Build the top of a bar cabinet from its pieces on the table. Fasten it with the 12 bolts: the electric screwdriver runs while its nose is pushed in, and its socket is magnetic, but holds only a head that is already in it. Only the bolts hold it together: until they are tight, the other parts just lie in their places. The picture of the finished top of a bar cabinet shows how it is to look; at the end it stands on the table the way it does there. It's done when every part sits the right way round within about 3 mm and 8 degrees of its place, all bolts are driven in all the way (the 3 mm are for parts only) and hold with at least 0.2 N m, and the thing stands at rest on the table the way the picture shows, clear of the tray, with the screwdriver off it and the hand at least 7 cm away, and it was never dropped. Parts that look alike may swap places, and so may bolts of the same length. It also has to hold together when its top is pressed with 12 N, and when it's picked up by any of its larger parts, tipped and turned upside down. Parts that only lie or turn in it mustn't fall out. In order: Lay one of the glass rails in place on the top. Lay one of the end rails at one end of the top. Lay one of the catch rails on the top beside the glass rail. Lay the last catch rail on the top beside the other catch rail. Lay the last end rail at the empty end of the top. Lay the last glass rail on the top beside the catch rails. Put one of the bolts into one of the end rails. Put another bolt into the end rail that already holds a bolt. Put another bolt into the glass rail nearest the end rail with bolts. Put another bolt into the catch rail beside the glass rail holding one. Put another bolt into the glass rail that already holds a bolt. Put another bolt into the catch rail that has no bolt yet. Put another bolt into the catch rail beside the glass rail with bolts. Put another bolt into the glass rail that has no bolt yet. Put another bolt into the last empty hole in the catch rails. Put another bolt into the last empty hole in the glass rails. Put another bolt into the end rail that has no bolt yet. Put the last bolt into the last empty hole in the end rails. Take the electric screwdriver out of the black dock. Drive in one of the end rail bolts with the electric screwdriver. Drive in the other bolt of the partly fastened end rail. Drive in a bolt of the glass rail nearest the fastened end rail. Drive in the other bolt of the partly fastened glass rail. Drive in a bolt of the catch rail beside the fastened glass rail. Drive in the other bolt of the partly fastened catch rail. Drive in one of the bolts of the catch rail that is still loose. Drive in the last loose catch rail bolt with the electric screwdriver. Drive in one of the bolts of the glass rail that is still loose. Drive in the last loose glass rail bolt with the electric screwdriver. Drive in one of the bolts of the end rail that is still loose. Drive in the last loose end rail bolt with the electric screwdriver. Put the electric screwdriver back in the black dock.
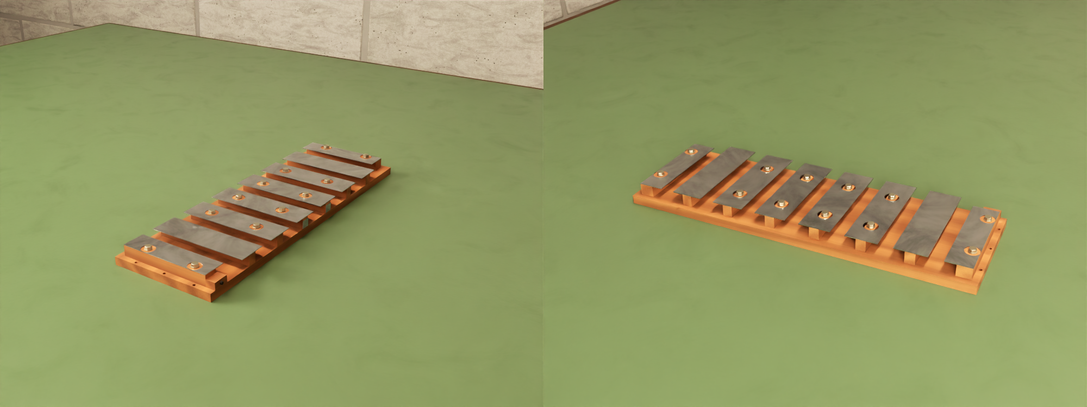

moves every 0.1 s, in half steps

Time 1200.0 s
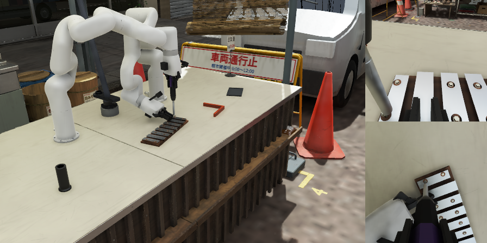C524 R482642675501600500566499425028e384559636 L476683667585537463460500408013e438561726

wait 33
R501502502
R505506507
R505508507
R504504502
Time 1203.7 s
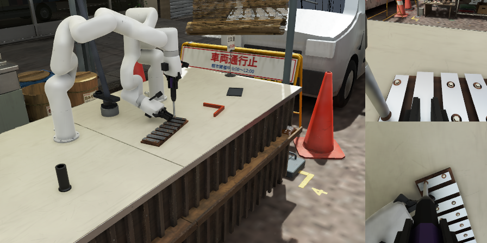C524 R482644676501600500566499425028e385560636 L476683667585537463460500408013e438561726

R503502501
R503502501
R501502502
R501502502
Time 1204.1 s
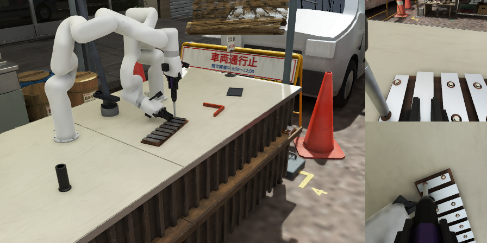C524 R483644677501600500566499425028e386560636 L476683667585537463460500408013e438561726

R501502504
R501502504
hold
R500500500
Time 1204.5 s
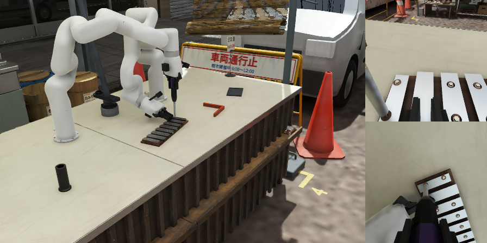C524 R483644677501600499566499425028e386561636 L476683667585537463460500408013e438561726

R499500498
hold
R499502498
hold
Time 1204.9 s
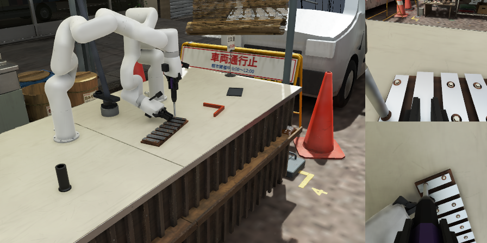C524 R483645677502600500566499425028e386560636 L476683667585537463460500408013e438561726

hold
R500500500
R500502500
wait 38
R500504500
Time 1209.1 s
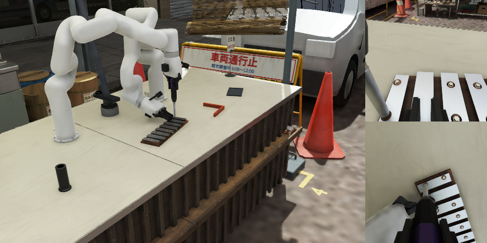C524 R483645677502600500566499425028e386560636 L476683667585537463460500408013e438561726

R500508500
R500510500
hold
R500510500
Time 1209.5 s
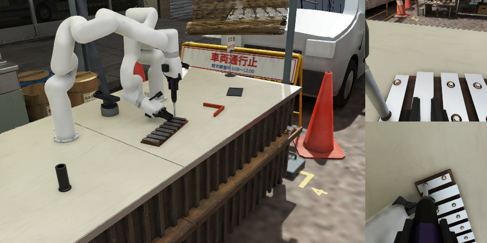C524 R483645677501600500566499425028e386560636 L476683667585537463460500408013e438561726

hold
R499510498
R499510498
hold
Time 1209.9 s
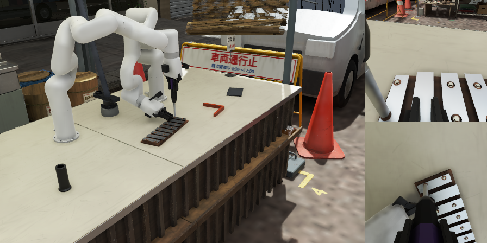C524 R483646677501600500566499425028e386561636 L476683667585537463460500408013e438561726

R500510500
R500512500
hold
hold
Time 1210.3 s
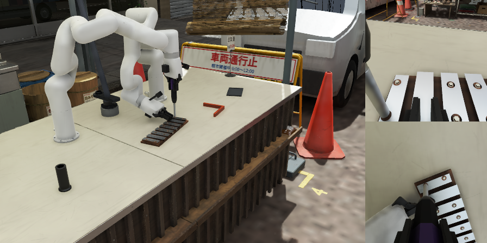C524 R483646677501600500566499425028e386561636 L476683667585537463460500408013e438561726

R499512498
hold
hold
hold
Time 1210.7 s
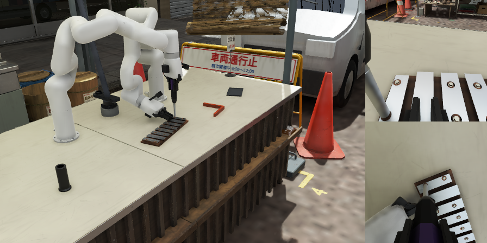C524 R483646677501600500566499425028e386561636 L476683667585537463460500408013e438561726

R497512499
hold
hold
R500512500
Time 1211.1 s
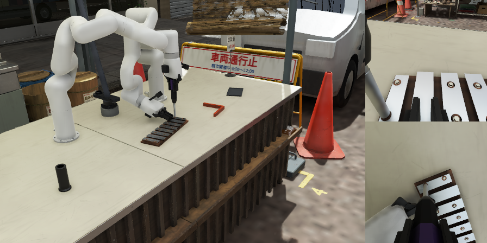C524 R483646677501600500566499425028e386561636 L476683667585537463460500408013e438561726

hold
hold
hold
R499512498
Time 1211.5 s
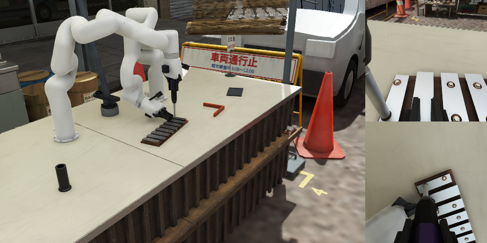C524 R483647677501600500566499425028e386561636 L476683667585537463460500408013e438561726

hold
hold
hold
R497512499
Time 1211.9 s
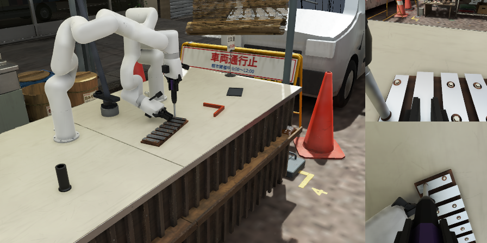C524 R483647677501600500566499425028e386561636 L476683667585537463460500408013e438561726

hold
hold
R500512500
hold
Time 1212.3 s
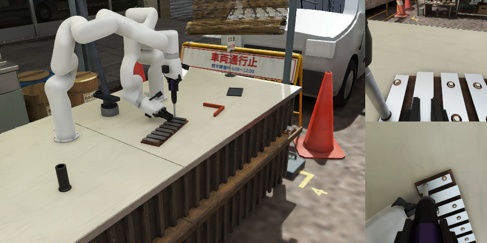C524 R483647677501600500566499425028e386561636 L476683667585537463460500408013e438561726

hold
R499512498
hold
hold
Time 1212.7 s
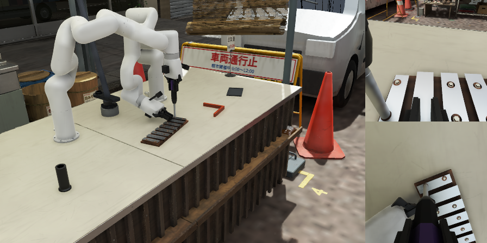C524 R483647677501600500566499425028e386561636 L476683667585537463460500408013e438561726

R497512499
hold
hold
R500514500
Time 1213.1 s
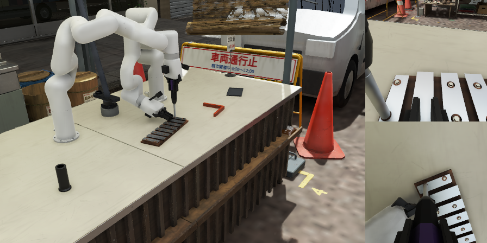C524 R483647677501600500566499425028e386561636 L476683667585537463460500408013e438561726

hold
hold
hold
hold
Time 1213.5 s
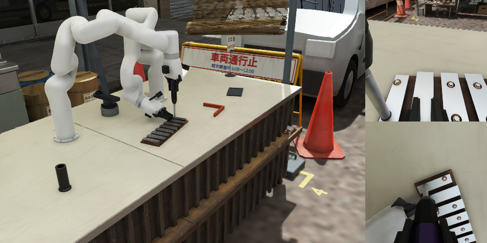C524 R483647677501600500566499425028e387561636 L476683667585537463460500408013e438561726

hold
hold
hold
hold
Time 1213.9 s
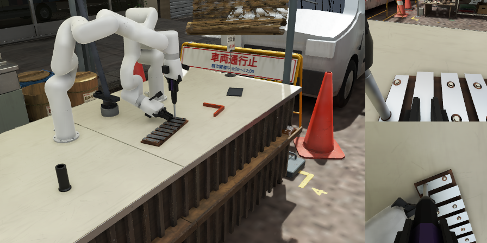C524 R483647677501600500566499425028e387561636 L476683667585537463460500408013e438561726

hold
hold
hold
hold
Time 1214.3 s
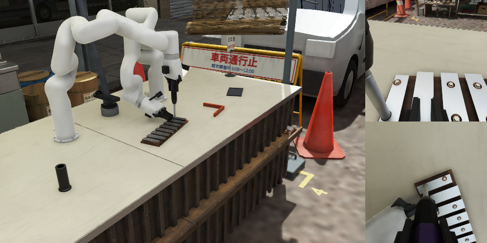C524 R483647677501600500566499425028e387561636 L476683667585537463460500408013e438561726

R497512499
hold
hold
R499514498
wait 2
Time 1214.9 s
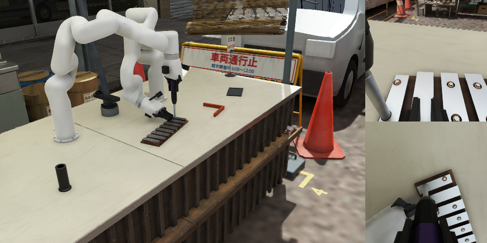C524 R483647677501600500566499425028e386561636 L476683667585537463460500408013e438561726

hold
hold
hold
R497512499
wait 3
R500514500
hold
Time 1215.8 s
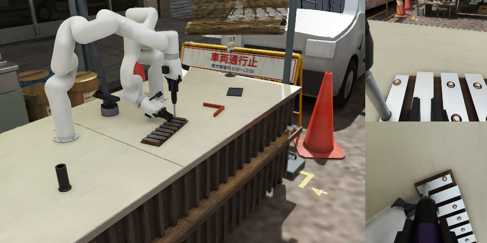C524 R483647677501600500566499425028e386561636 L476683667585537463460500408013e438561726

hold
hold
hold
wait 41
R497512499
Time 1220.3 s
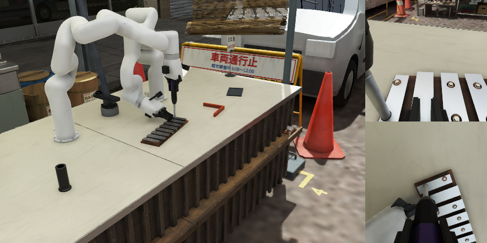C524 R483647677501600500566499425028e387561636 L476683667585537463460500408013e438561726

R497500499
R499482498
R500460493500502500500
R503440483500506500500
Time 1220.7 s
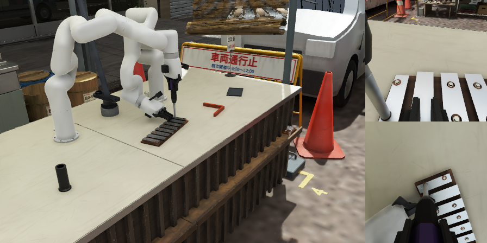C524 R482645676501600500566499425028e385560636 L476683667585537463460500408013e438561726

R512434460500512500500
R512458436501520502500
R513468413500526500500
R510466408500528500500 L499514503
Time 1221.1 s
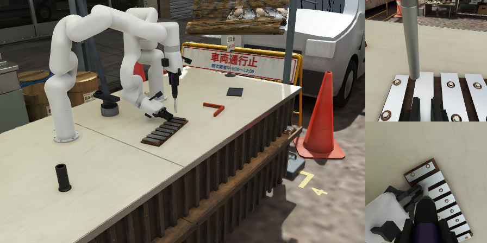C524 R485635664501600500555499417028e382558633 L476683667585537463460500408013e438561726

R506468403500530500500 L499498503
R505472405500530500500 L501474504502500503537
R497474412500528500500 L502446511
R496470413499528498500 L505430518
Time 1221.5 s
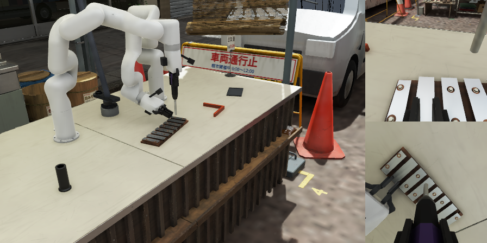C524 R485629644501600500536499407028e378557631 L476677668584539463460500408016e441558733

R494474410500530500500 L504428538
R489478410501530502500 L502424549
R485478411500530500500 L503424557
R482476410500530500500 L506426559
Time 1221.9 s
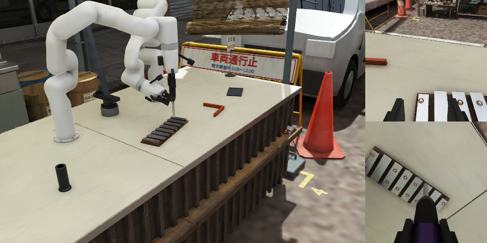C524 R483624625501600500514499401028e375556628 L477661678584539463460500409051e452551757

R479480413498530501500 L506444547
R474480416498530501500 L503466529
R469480417500530500500 L503482515
R466480416500530500500
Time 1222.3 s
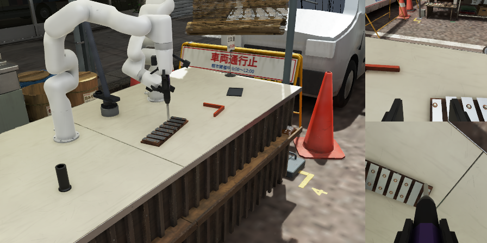C524 R477620606501600499491499400028e371554626 L478653685584539463460500409050e459552774

R465486422500528500500
R463484421500528500500
R458486422500530500500
R452490426500530500500
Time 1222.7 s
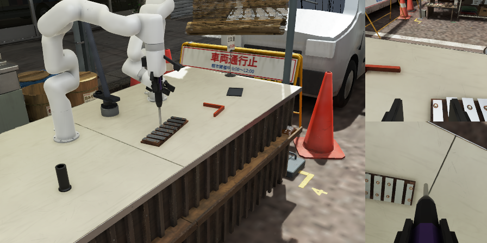C524 R469617589501600499470499405028e368554625 L478653685584539463460500408050e459552774

R448490429500530500500
R444492427498530501500
R443494432500528500500
R440494434500530500500
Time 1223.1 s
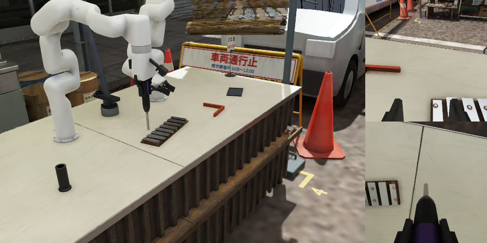C524 R457616574501600499450499414028e363552625 L478653685584539463460500408050e459552774

R437496434500530500500
R435498433498530501500
R431500431500530500500
R429500435500528500500
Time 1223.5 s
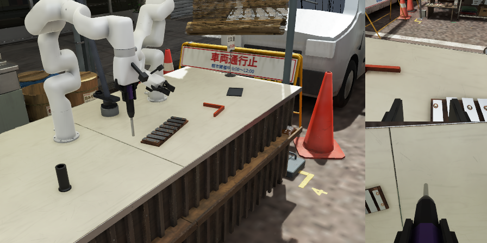C524 R444615559500600498432499427028e358552626 L478653685584539463460500408050e459552774

R419502432500530500500
R414498435500530500500
R412500439500530500500
R410504443500530500500
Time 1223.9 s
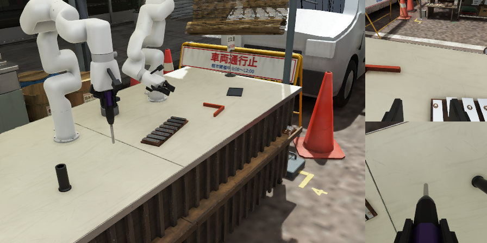C524 R426616546500600499417499444028e354551626 L478653685584539463460500408050e459552774

R403504443500530500500
R403504448500528500500
R399506448498530501500
R397508449498530501500
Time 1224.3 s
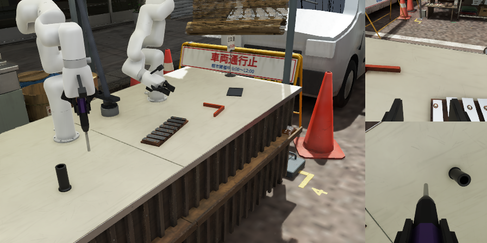C524 R404617534500600498407499464028e350551627 L478653685584539463460500408050e459552774

R399514453500528500500
R408518454500526500500
R434522468500518500500
R456526479501512502500
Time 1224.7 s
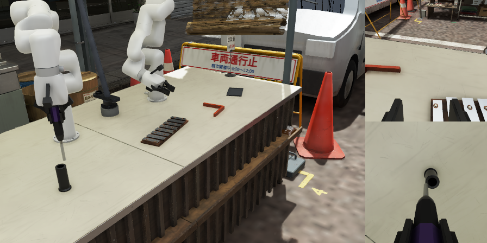C524 R385622525500600499402499481028e349551626 L478653685584539463460500408050e459552774

R479516488
R492504496
hold
hold
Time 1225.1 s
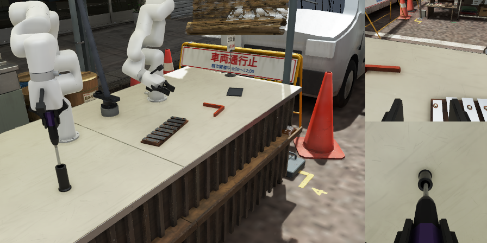C524 R382624523499600499401499484028e350551625 L478653685584539463460500408050e459552774

hold
hold
R500498500
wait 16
R500500500
R500504500
R501512502
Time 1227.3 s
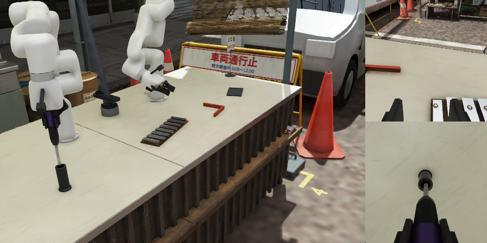C524 R382624523499600499401499484028e350551625 L478653685584539463460500408050e459552774

R501520502
R501526502
R498526501
R498526501
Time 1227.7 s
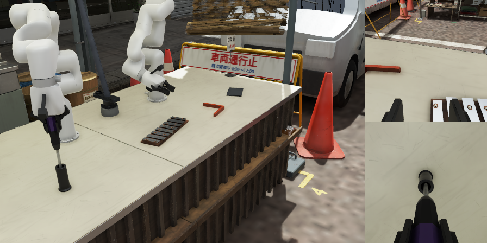C524 R383630523499600499401499484028e350551625 L478653685584539463460500408050e459552774

R498528501
R499530503
R498534501
R498540501
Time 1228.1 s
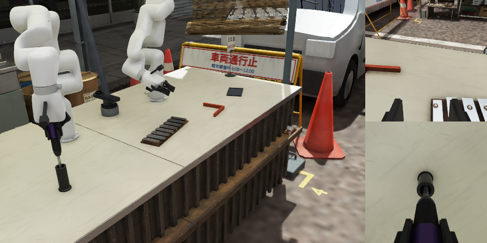C524 R382637524499600499401499484028e351551624 L478653685584539463460500408050e459552774

R499544503
R501542502
R500540500
R500532500
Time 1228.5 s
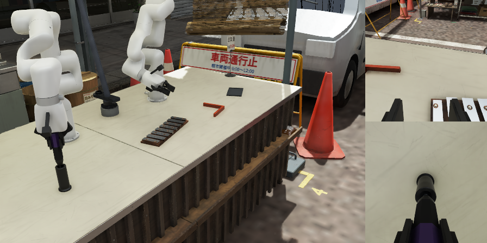C524 R382646524499600499401499483028e352552621 L478653685584539463460500408050e459552774

R500520500
R500510500
R500504500
R500502500500500500500
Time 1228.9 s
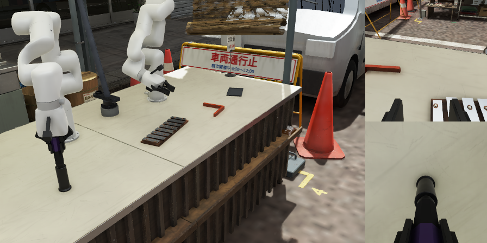C524 R382649524499600498401499484028e353552621 L478653685584539463460500408050e459552774

hold
hold
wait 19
R498500501500500500526
hold
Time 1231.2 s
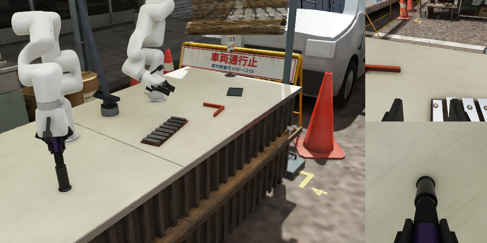C524 R382650524499600498401499484029e353552621 L478653685584539463460500408050e459552774

hold
hold
hold
hold
